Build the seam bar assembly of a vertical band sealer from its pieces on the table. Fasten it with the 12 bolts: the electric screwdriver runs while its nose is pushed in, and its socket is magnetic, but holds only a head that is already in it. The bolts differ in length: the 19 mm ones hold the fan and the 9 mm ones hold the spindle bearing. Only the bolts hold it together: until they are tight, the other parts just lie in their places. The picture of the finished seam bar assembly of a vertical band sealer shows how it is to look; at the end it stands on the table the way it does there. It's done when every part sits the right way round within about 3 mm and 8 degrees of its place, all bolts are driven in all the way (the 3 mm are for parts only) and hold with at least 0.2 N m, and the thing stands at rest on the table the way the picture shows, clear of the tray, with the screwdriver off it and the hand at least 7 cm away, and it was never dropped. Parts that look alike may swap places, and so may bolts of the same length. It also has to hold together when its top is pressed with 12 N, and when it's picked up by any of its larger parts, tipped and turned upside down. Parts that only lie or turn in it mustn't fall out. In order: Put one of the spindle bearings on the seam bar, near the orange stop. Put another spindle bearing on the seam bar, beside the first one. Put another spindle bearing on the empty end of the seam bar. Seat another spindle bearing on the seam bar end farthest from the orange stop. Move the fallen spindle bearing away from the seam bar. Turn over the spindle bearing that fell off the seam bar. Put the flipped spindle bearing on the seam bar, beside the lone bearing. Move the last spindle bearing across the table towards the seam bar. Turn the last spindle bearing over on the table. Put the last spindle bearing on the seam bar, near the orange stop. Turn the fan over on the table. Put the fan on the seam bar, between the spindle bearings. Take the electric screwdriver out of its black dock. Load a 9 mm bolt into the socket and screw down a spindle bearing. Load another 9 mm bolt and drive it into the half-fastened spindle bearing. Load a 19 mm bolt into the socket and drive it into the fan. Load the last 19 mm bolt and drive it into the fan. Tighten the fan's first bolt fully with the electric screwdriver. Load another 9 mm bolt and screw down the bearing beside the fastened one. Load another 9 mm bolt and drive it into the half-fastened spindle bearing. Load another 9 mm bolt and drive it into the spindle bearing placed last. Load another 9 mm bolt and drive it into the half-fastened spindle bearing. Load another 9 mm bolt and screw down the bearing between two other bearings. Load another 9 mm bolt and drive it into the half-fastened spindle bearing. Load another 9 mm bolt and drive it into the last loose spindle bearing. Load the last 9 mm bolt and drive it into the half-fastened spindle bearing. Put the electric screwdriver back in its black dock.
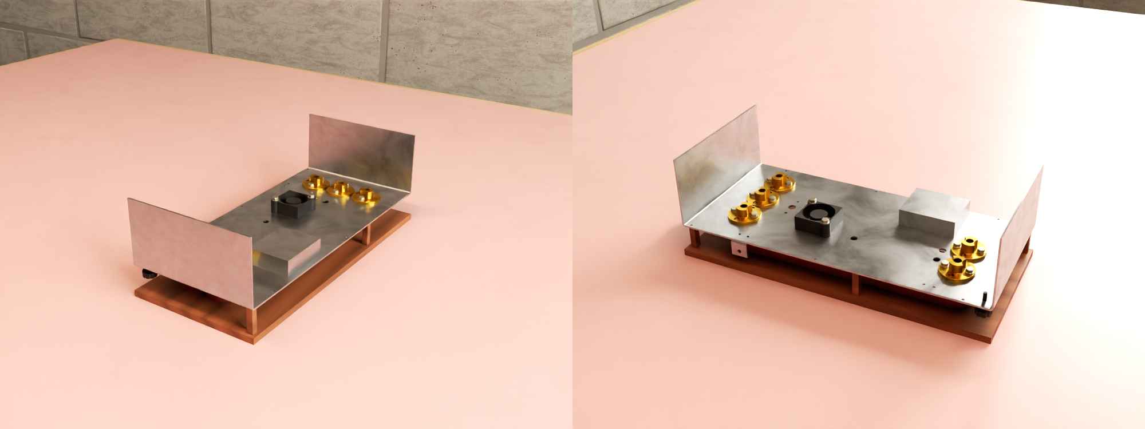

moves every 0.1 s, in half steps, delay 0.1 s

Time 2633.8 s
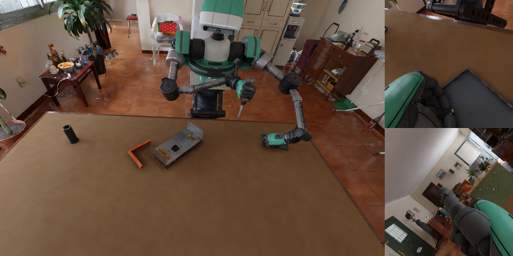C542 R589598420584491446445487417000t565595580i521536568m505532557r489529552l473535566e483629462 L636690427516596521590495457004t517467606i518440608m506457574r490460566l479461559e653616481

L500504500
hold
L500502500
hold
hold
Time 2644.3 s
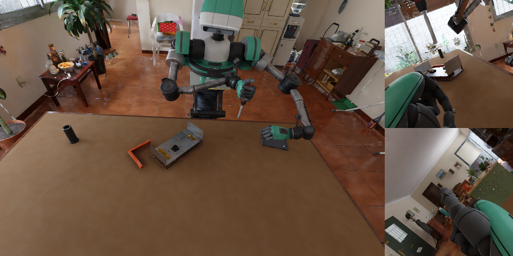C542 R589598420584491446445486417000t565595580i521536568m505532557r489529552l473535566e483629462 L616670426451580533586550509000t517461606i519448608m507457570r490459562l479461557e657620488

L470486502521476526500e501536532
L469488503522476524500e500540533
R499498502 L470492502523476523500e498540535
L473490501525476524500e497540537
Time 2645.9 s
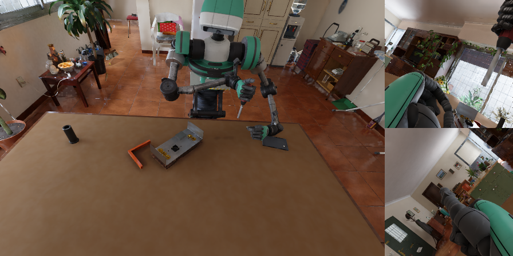C542 R589598420584491446445486417000t565595580i521536568m505532557r489529552l473535566e483629462 L590660426401507510513548587000t517461606i519449608m507457570r490459562l479461557e647652522

L468494505526478522500e439538560
R500498500 L468494505525476524500e438530557
L468494505525476524500
L468494505526476522500e453514553
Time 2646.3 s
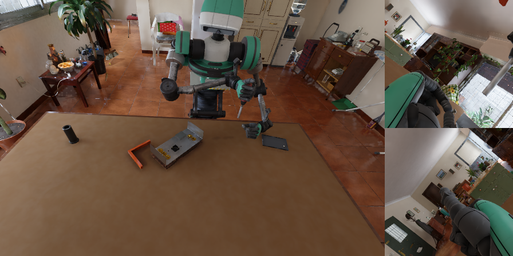C542 R589598420584491446445486417000t565595580i521536568m505532557r489529552l473535566e483629462 L583659427401491495492531595000t517461606i519449608m507457570r490459562l479461557e635659534

L467494507526478522500e447516551
L465492506526476522500
R499500502 L468492505524478521500
R500508500 L479494503514486514500
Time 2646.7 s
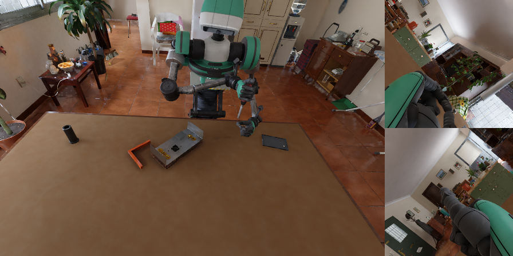C542 R589598420584491446445487417000t565595580i521536568m505532557r489529552l473535566e483629462 L577657427405478476473511596000t517461606i519449608m507457570r490459562l479461557e625662544

R500520500 L492498502
R501528498
R500526500
R500520500
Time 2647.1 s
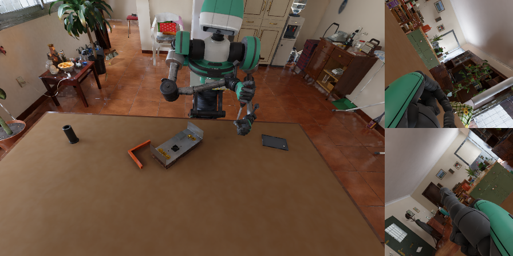C542 R589602420584491446445486417000t565595580i521536568m505532557r489529552l473535566e483631462 L574656427409474469467503594000t517461606i519449608m507457570r490459562l479461557e622662547

R499514502e496500502
R499508502
R500504500
hold
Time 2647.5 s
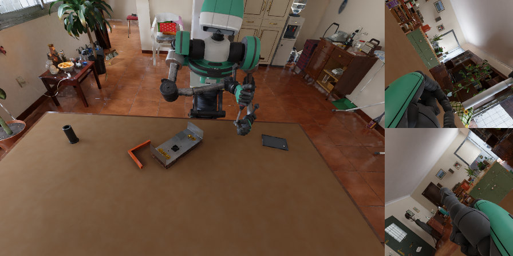C542 R589605420584491446445486417000t565595580i521536568m505532557r489529552l473535566e482632463 L574656427409474469467503594000t517461606i519449608m507457570r490459562l479461557e622662547

R500500500
hold
hold
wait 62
L500498500501498498500t501498499i501502498
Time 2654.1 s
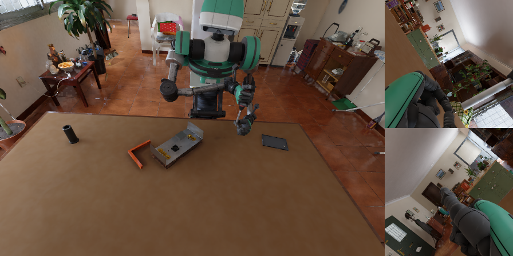C542 R589606420584491446445487417000t565595580i521536568m505532557r489529552l473535566e482632463 L574656427409474469467503594000t517461606i519449608m507457570r490459562l479461557e622662547

L500496500500494493500t501495498i501504497m500500498r500500499l500499499
L499494502498492489500i501505497m500500497r500500497l501499498
L499492502497494491500m500500497l501499498
L500492500m500500497r500500497l501499498
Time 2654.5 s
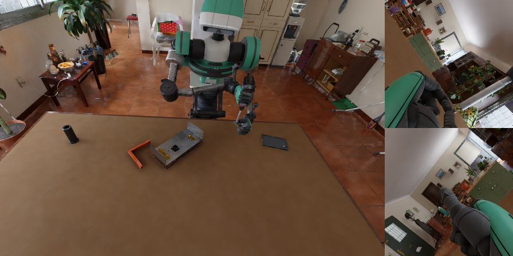C542 R589606420584491446445487417000t565595580i521536568m505532558r489529552l473535566e482632463 L574656427409479465463505593000t518461606i519449607m507456568r490459561l479460555e622662548

L500492500m500500497r500499497l500500498
L500494500m500500497l500500498
L499494502m500499498r500499498l500500498
L500494500m500499498l500499498
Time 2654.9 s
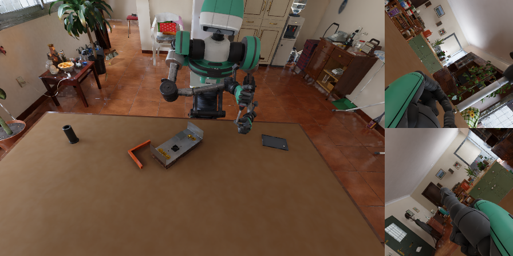C542 R589606420584491446445487417000t565595580i521536568m505532557r489529552l473535566e482632463 L574655427409479465463506593000t518461606i519449608m507456564r490458558l479459553e622661548

L500494500r499499499
L500494500r499499499
hold
L499498502500498500500
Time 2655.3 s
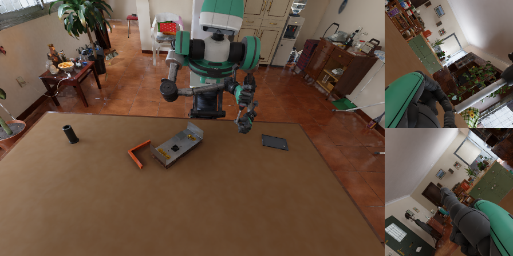C542 R589606420584491446445487417000t565595580i521536568m505532557r489529552l473535566e482632463 L574654427409479465463506593000t518461606i519449608m507455563r490457556l478458551e623661548

L497498501500492500500
L497498501500486500500
L498498499500488500500
L498498499500496500500
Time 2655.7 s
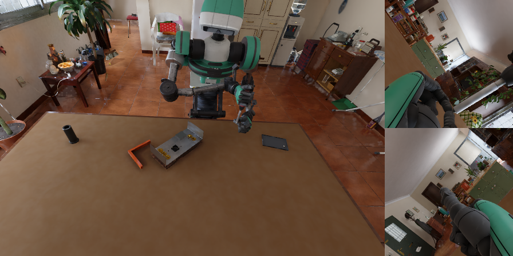C542 R589606420584491446445486417000t565595580i521536568m505532558r489529552l473535566e482632463 L574653426411479459457506590000t518461606i519449608m507455563r490457556l478458551e620662550

L500498500500508500500
L502500501500516500500
L502500501500520500500
L502500501500518500500
